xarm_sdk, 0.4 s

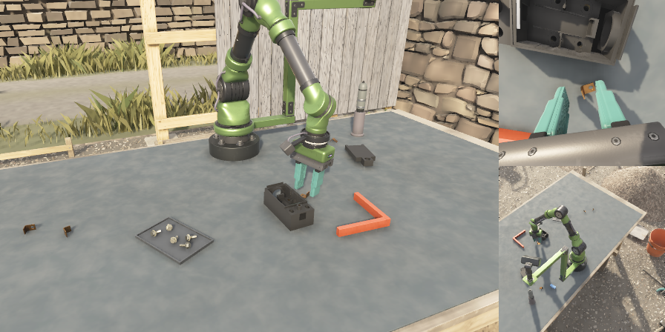R 376 61 36, -7 -5 -100, -90 -42 9, 39. Camera 1104 -386 493, -84 33 -43, 37 93 -1
arm.set_servo_cartesian([375.6, 61.3, 35.5, 175.1, -0.8, -64.9])
arm.set_gripper_position(349)

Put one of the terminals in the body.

arm.set_servo_cartesian([375.8, 60.5, 30.0, 180.3, -0.1, -56.8])
